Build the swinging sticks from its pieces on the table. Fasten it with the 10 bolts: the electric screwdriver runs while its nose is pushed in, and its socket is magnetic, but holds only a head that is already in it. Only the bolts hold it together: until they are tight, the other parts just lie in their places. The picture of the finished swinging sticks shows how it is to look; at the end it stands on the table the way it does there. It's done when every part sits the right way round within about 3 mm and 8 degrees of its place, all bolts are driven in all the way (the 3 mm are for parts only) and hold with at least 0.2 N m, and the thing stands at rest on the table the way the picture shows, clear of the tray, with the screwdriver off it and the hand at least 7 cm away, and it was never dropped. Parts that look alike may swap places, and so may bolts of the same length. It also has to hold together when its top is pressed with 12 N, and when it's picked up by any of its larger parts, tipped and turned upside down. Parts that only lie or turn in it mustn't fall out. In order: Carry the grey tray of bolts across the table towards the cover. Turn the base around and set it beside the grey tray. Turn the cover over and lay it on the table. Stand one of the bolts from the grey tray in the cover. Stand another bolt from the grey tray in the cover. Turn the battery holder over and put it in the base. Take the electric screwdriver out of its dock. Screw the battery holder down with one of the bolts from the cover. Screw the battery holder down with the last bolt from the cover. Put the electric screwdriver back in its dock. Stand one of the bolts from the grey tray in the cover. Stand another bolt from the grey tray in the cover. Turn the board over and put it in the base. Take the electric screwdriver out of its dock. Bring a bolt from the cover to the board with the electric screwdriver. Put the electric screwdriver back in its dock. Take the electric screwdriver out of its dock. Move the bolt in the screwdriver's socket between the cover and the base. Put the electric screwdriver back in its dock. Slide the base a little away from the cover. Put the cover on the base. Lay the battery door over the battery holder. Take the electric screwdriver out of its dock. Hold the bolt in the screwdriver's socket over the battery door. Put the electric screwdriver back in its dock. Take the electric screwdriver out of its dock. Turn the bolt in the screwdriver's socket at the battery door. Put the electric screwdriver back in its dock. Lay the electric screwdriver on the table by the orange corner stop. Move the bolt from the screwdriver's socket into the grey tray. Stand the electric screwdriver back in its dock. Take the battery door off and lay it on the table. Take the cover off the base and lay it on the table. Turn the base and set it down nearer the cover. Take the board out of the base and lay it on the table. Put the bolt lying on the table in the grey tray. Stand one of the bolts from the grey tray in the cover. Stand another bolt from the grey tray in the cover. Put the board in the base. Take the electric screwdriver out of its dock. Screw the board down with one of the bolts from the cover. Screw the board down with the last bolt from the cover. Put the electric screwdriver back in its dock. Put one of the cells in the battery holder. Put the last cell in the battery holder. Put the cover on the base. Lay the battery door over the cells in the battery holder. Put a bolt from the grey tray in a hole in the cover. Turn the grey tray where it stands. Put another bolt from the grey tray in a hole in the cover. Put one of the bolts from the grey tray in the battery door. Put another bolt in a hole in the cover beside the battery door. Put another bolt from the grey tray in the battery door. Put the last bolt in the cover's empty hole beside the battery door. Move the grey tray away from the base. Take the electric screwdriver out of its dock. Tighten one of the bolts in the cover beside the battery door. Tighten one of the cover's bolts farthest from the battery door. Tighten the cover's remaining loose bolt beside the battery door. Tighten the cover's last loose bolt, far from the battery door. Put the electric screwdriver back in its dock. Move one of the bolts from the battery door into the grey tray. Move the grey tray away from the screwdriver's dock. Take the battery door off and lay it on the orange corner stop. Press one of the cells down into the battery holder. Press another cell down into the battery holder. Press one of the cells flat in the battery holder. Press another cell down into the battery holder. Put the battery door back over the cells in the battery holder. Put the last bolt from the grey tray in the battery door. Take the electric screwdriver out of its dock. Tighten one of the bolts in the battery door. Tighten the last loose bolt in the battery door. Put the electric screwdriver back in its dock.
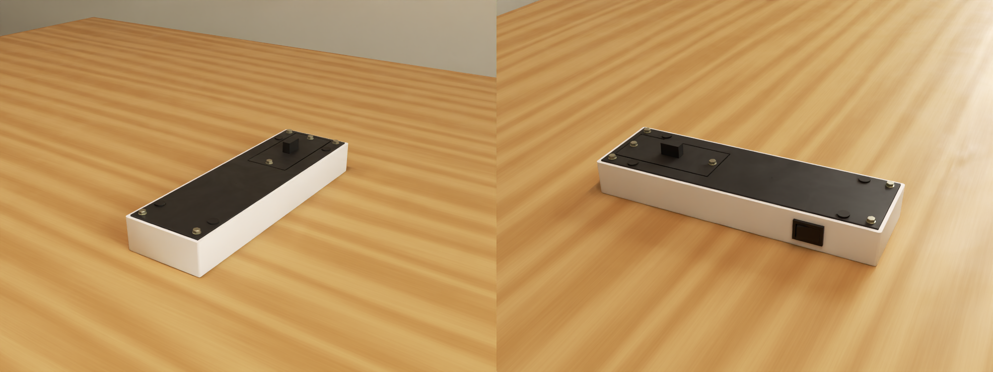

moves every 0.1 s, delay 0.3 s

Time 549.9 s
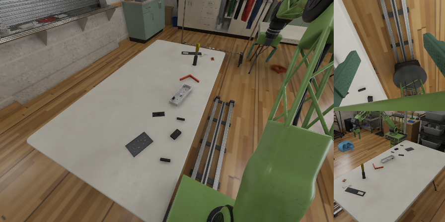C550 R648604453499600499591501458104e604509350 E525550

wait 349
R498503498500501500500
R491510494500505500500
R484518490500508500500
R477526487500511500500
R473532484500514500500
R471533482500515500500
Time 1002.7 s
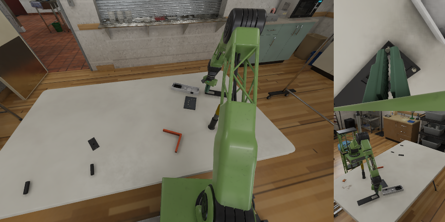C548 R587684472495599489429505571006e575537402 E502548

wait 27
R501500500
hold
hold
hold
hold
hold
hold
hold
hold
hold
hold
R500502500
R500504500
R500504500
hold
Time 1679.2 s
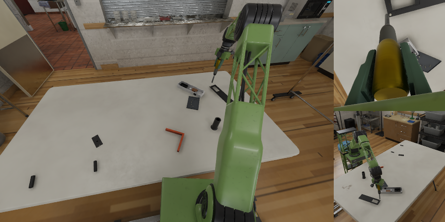C548 R605637498485599493544501410034e585533397 E502548

hold
R500499500
hold
hold
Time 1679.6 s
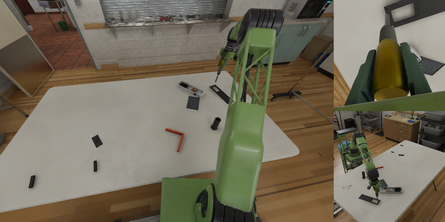C548 R612638500484599495539501408034e590537398 E502548

hold
hold
hold
hold
hold
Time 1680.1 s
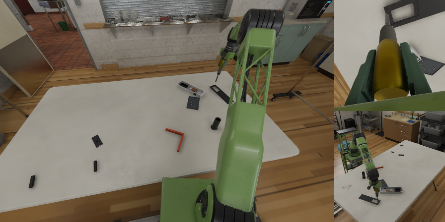C548 R612638500484599494539501408034e590537398 E502548

hold
hold
hold
hold
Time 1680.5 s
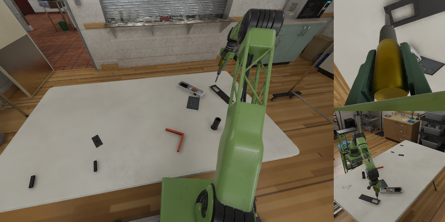C548 R612638500484599494539501408034e590537398 E502548

hold
hold
hold
hold
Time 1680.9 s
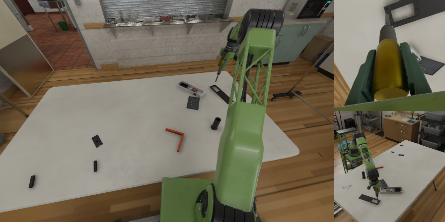C548 R612638500484599494539501408034e590537398 E502548

hold
hold
hold
hold
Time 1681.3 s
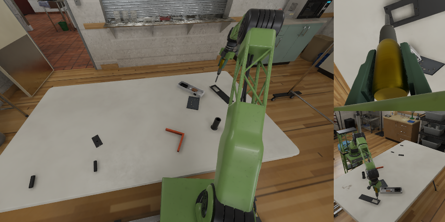C548 R612638500484599494539501408034e590537398 E502548

hold
hold
hold
hold
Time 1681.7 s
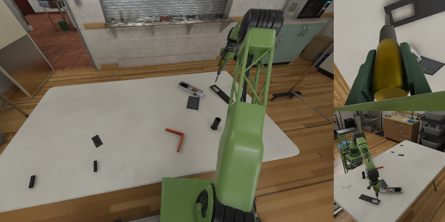C548 R612638500484599494539501408034e590537398 E502548

hold
hold
hold
hold
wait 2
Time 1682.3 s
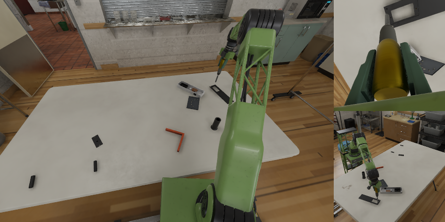C548 R612638500484599494539501408034e590537398 E502548

hold
hold
hold
hold
